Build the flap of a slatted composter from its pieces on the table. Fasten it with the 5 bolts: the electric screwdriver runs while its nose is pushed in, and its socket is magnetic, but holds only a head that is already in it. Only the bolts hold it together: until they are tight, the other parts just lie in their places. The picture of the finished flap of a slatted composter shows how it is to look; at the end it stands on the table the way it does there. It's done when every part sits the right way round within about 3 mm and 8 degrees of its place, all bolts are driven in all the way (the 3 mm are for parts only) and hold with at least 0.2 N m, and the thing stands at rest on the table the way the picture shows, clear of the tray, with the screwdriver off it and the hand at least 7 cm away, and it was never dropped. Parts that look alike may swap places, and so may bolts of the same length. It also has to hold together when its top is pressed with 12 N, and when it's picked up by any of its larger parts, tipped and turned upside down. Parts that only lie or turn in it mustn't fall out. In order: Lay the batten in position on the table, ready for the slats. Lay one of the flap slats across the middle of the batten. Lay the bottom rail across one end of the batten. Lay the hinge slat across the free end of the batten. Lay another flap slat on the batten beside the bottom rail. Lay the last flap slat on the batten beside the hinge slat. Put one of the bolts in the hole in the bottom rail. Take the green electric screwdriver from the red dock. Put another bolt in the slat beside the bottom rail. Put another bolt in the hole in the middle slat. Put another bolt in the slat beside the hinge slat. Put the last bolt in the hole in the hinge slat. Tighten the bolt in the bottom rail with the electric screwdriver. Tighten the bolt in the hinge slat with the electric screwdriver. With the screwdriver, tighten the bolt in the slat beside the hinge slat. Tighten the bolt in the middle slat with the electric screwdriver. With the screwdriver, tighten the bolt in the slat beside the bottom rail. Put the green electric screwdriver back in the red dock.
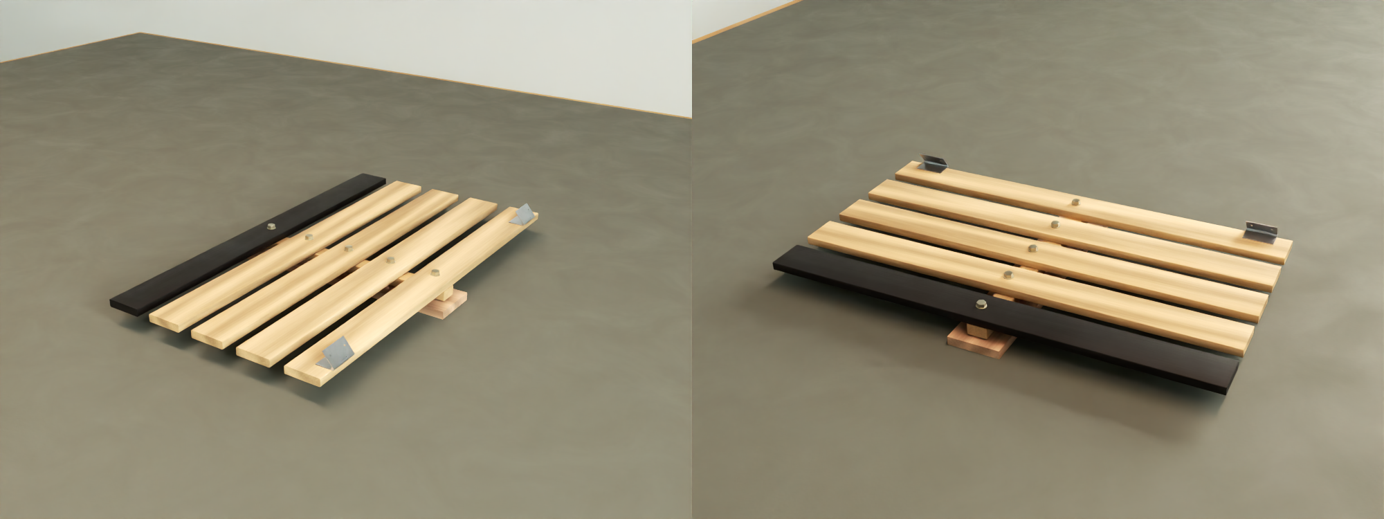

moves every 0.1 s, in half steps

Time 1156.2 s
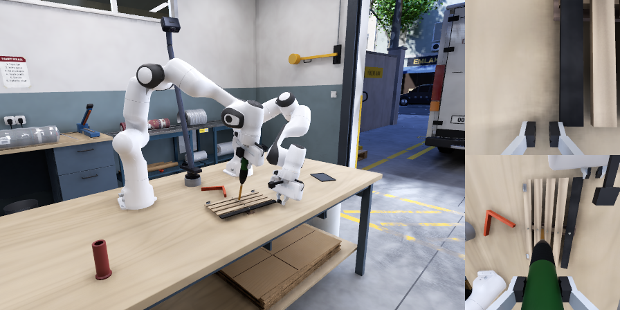C514 R512587553488598519553522418037e416487570 L554638557467592479446500584016e587532665

R478474543456500473500
R483482539469498481500
R489488529485498491500
R493496515
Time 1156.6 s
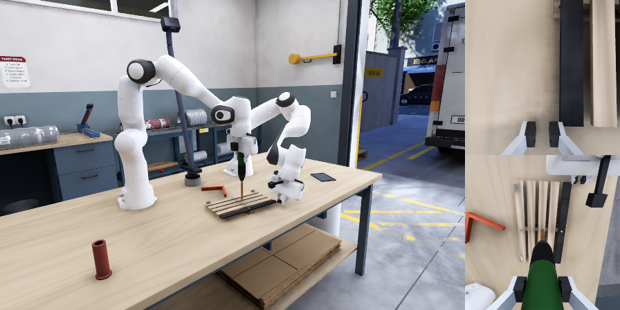C514 R509584560500600500554500416037e403481574 L554638557467592479446500584016e587532665

R499498506
hold
hold
hold
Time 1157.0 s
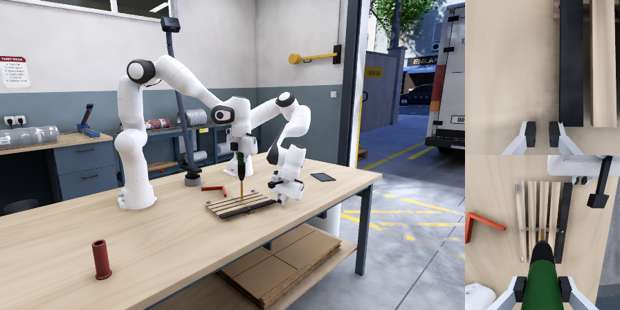C514 R509584560500600500555500416037e403481574 L554638557467592479446500584016e587532665

hold
hold
hold
hold
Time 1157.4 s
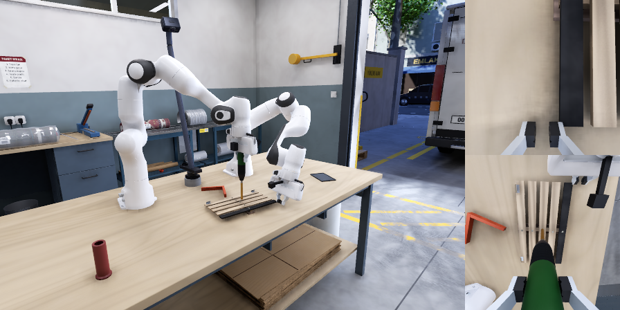C514 R509584560500600500555500416037e403481574 L554638557467592479446500584016e587532665

hold
hold
hold
hold
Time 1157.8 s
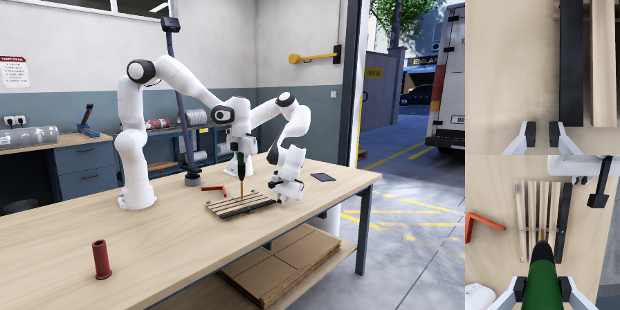C514 R509584560500600500555500416037e403481574 L554638557467592479446500584016e587532665

hold
hold
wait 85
R494500494
R484504488
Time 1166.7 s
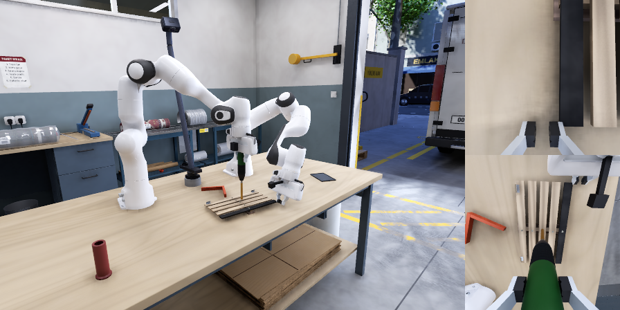C514 R509584560500600500555500416037e402481574 L554638557467592479446500584016e587532665

R485506486
R494506494
R500504500
R500502500
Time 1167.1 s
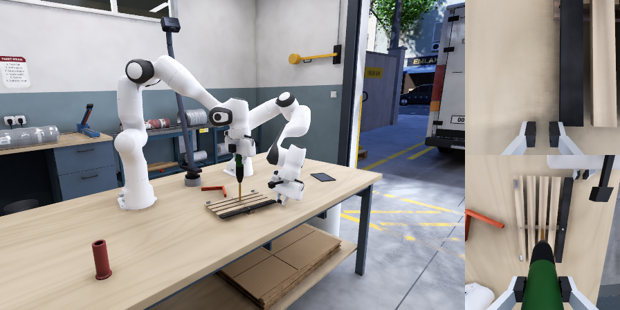C514 R507586559500600500555500416037e402481573 L554638557467592479446500584016e587532665

R500500500
hold
R499500502
R499502502
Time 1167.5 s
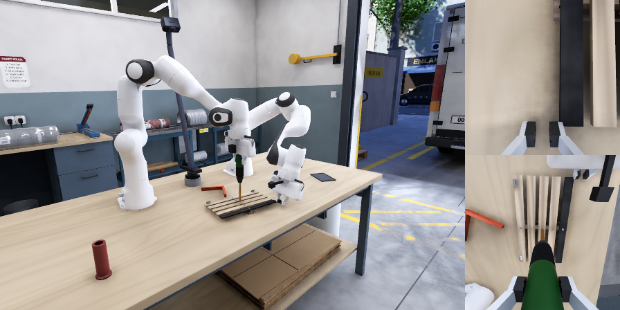C514 R507586559500600500555500416037e402481573 L554638557467592479446500584016e587532665

R501502503
hold
R501504503
R499504502
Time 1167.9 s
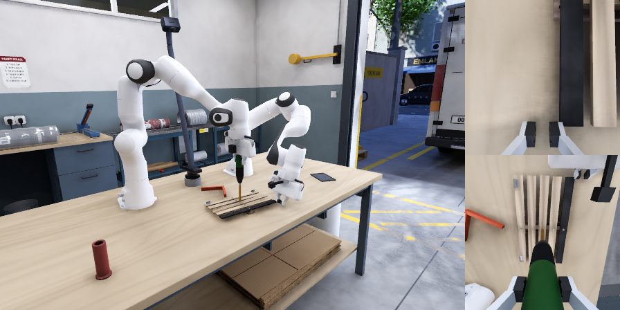C514 R507587559499600499555500416037e402481573 L554638557467592479446500584016e587532665

hold
R500502500501500498500
R499504497
R501506498
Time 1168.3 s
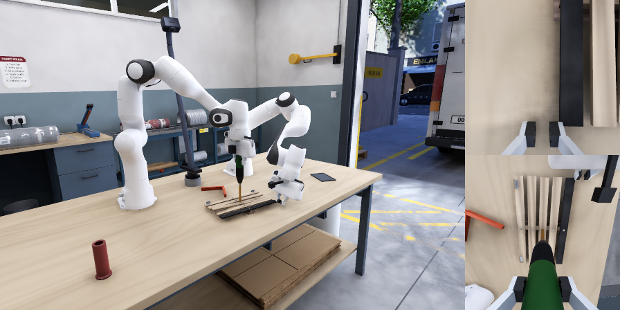C514 R507587559500600500555500416037e402481573 L554638557467592479446500584016e587532665

R500508500
R500510500
R500512500
R500512500
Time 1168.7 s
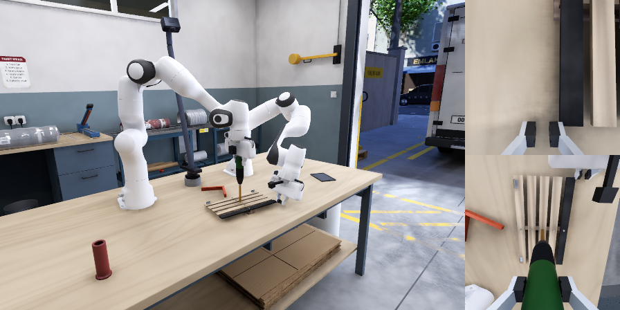C514 R507588559500600500555500416037e403481573 L554638557467592479446500584016e587532665

hold
hold
hold
hold
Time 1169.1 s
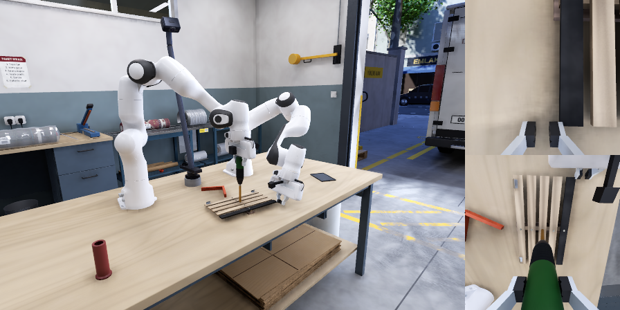C514 R507588559499600500555500416037e403481574 L554638557467592479446500584016e587532665

hold
hold
hold
hold
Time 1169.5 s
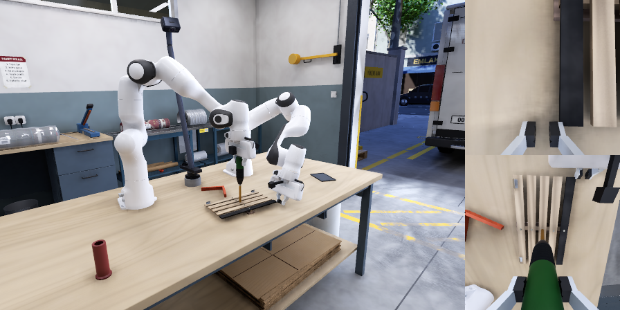C514 R507588559499600500555500416037e403481574 L554638557467592479446500584016e587532665

R500508500
hold
hold
hold
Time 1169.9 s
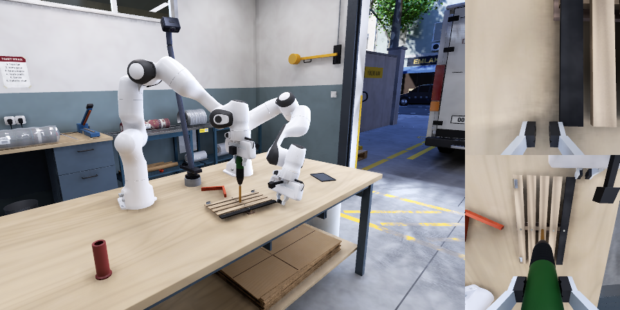C514 R507589559499600500555500416037e403481574 L554638557467592479446500584016e587532665

hold
hold
hold
hold
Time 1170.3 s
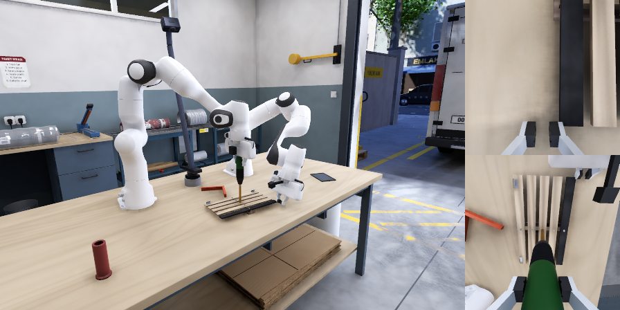C514 R507589559499600500555500416037e403481574 L554638557467592479446500584016e587532665

hold
R498508499
hold
R498510499
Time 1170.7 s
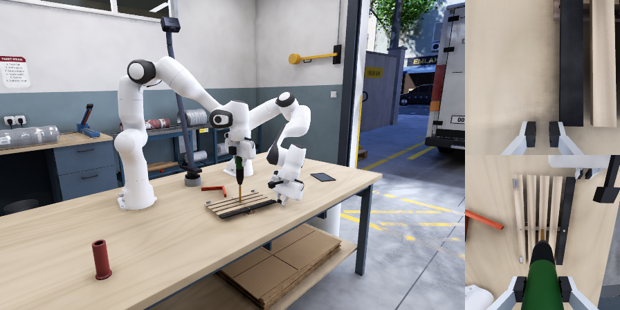C514 R507589559500600500555500416037e403481573 L554638557467592479446500584016e587532665

R499510502
hold
R499510502
hold
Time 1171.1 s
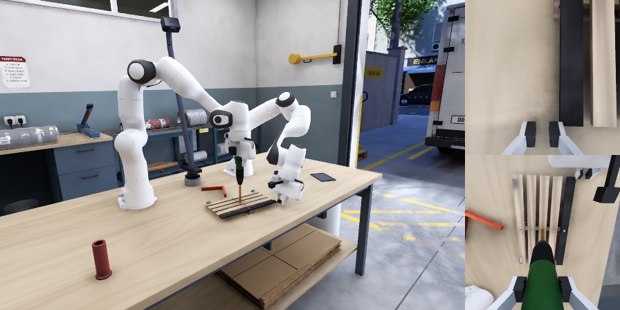C514 R507589559500600500555500416037e403481574 L554638557467592479446500584016e587532665

R500512500
hold
R498512499
hold
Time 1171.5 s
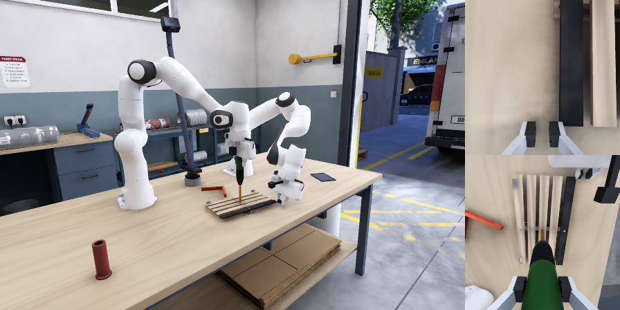C514 R507589559499600500555500416037e404481574 L554638557467592479446500584016e587532665

R498514499
hold
R497514501
R497516501
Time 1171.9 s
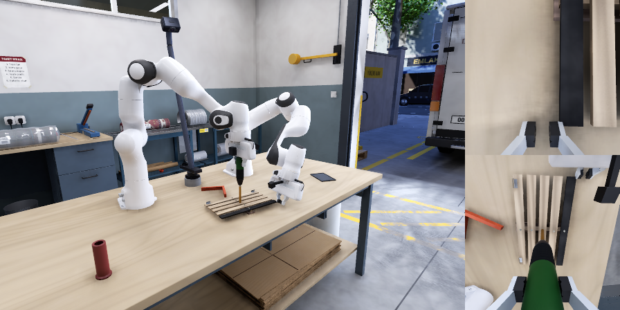C514 R507589559500600500555500416037e404481574 L554638557467592479446500584016e587532665

hold
hold
R497516501
hold
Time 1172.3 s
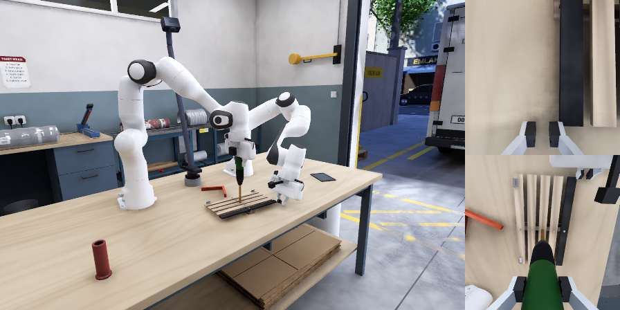C514 R507589559500600500556500417037e404481574 L554638557467592479446500584016e587532665

hold
hold
hold
hold
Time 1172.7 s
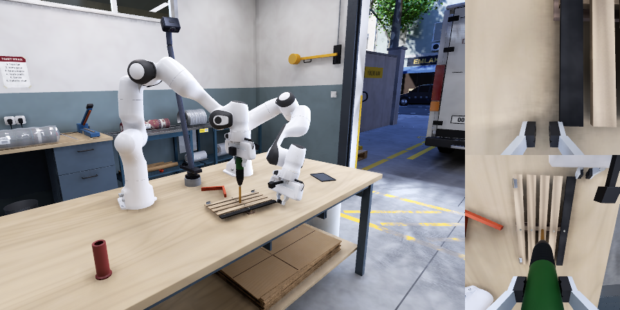C514 R507589559500600500555500416037e404481574 L554638557467592479446500584016e587532665

hold
hold
hold
hold
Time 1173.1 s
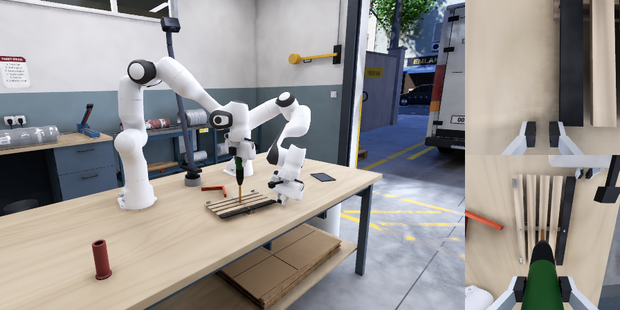C514 R507589559500600500555500416037e404481574 L554638557467592479446500584016e587532665

hold
hold
hold
hold
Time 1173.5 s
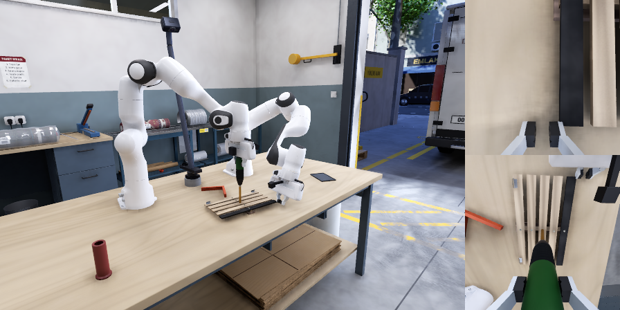C514 R507589559500600500555500416037e404481574 L554638557467592479446500584016e587532665

hold
hold
hold
hold
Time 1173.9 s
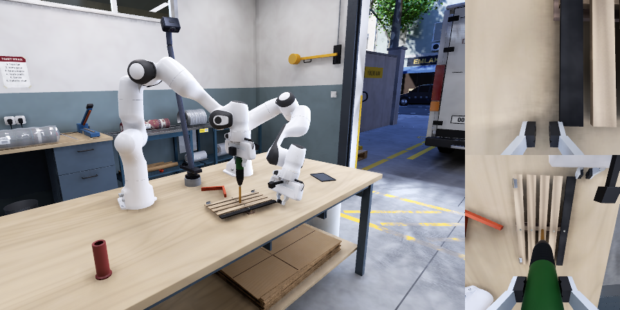C514 R507589559500600500555500416037e404481574 L554638557467592479446500584016e587532665

hold
hold
hold
hold
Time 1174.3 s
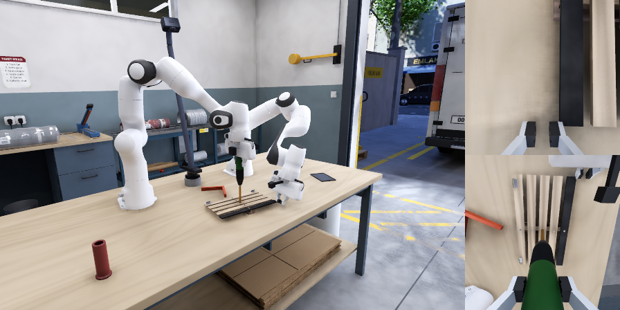C514 R507589559500600500555500416037e404481574 L554638557467592479446500584016e587532665

hold
hold
hold
hold
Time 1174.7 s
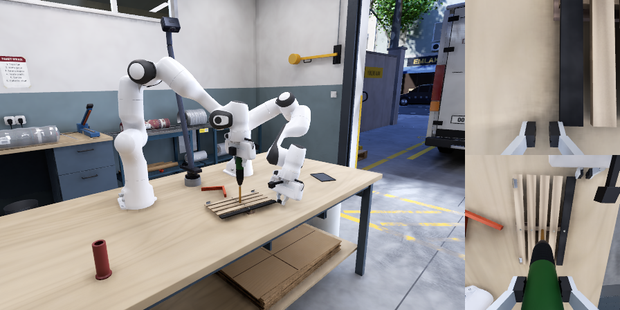C514 R507589559500600500555500416037e404481574 L554638557467592479446500584016e587532665

hold
hold
hold
hold
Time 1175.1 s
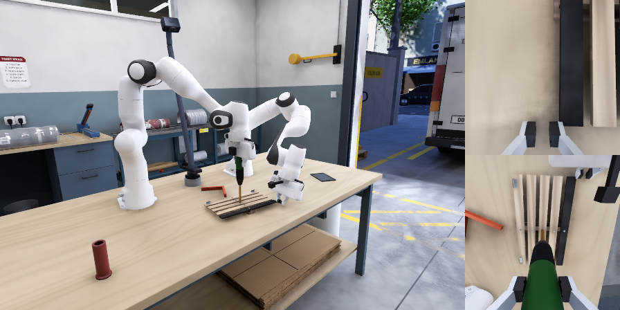C514 R507589559500600500555500416037e404481574 L554638557467592479446500584016e587532665

hold
hold
hold
hold
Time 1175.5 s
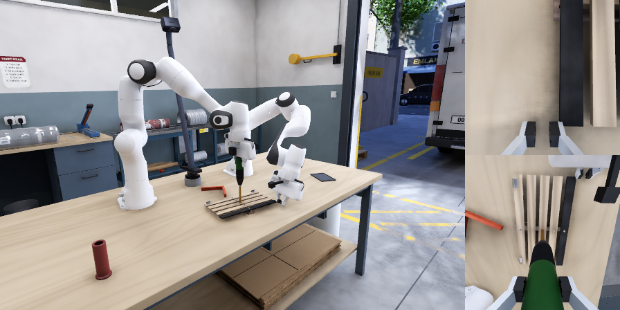C514 R507589559500600500555500416037e404481574 L554638557467592479446500584016e587532665

hold
hold
hold
hold
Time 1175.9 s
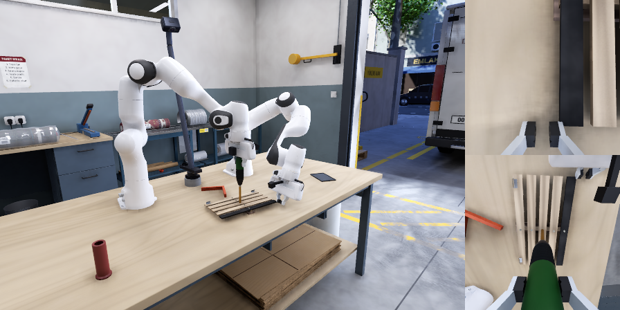C514 R507589559500600500555500416037e404481574 L554638557467592479446500584016e587532665

hold
hold
hold
hold
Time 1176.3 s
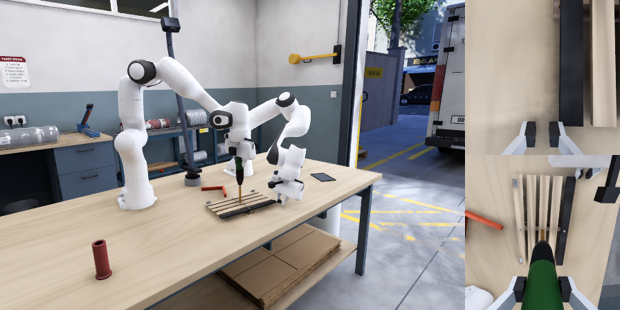C514 R507589559500600500555500416037e404481574 L554638557467592479446500584016e587532665

hold
hold
hold
hold
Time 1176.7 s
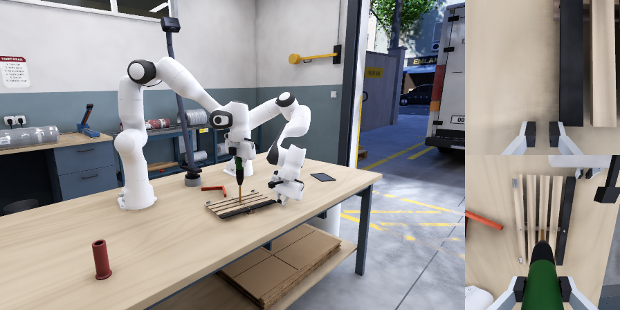C514 R507589559500600500555500416037e404481574 L554638557467592479446500584016e587532665

hold
hold
hold
hold
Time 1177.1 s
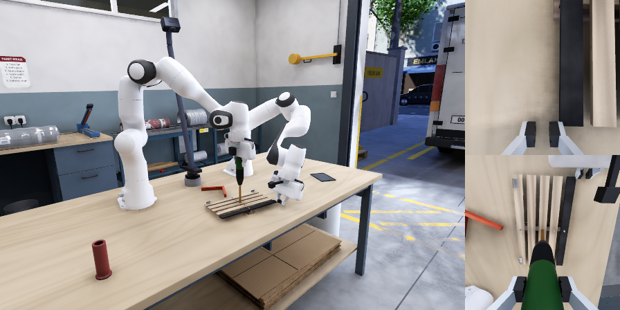C514 R507589559500600500555500416037e404481574 L554638557467592479446500584016e587532665

hold
hold
hold
hold
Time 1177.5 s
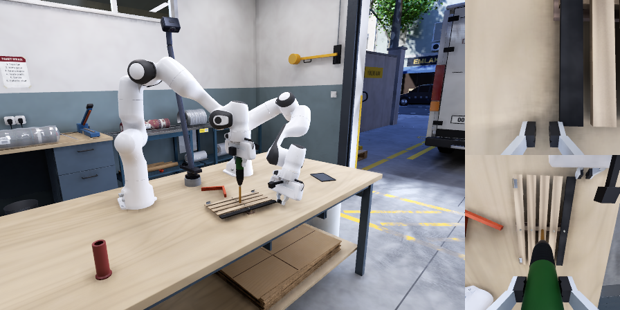C514 R507589559500600500555500416037e404481574 L554638557467592479446500584016e587532665

hold
hold
hold
hold
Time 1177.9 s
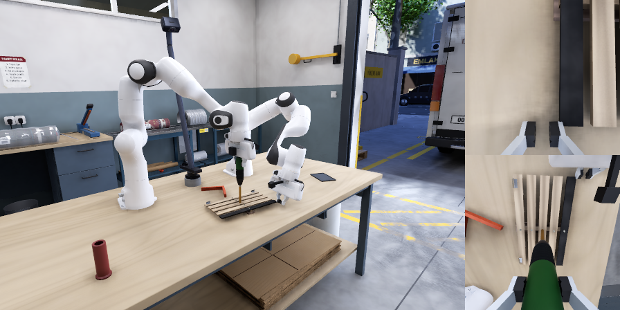C514 R507589559500600500555500416037e404481574 L554638557467592479446500584016e587532665

hold
hold
hold
hold
